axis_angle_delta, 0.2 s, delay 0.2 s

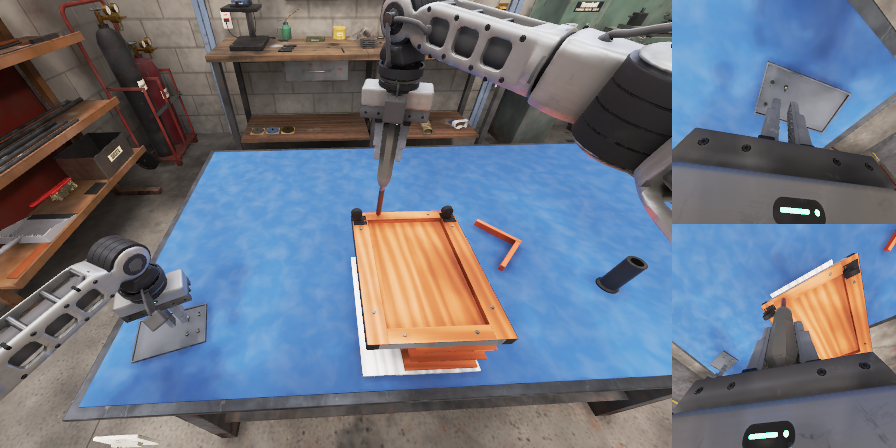R 579 -100 1099, 1 0 -100, -21 -98 0, 29. L 380 338 822, 0 0 -100, -41 91 0, 12. Base. Head 0 45. Camera 122 0 1364, 71 0 -71, 0 -100 0

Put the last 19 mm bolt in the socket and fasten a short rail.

right position: -0.1 0.0 -0.8; rotation: 0.70 0.67 0.25 0.4; gripper: 0.0
left position: 0.0 0.0 0.0
base: 0.0 0.0 0.0
head: -0.1 0.0
